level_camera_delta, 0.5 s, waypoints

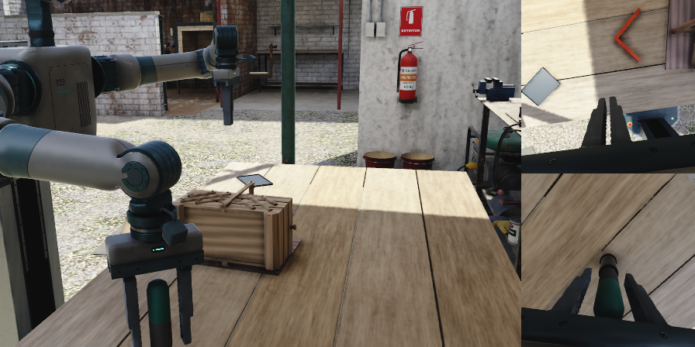R -154 441 693, 0 100 -1, -93 0 -38, 61. L -108 286 1683, -1 100 1, -24 1 -97, 7. Base. Camera 1329, 0 26 96, 100 2 0

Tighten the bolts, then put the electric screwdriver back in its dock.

R500468500500500500501 L500500500500500500501 B500500500
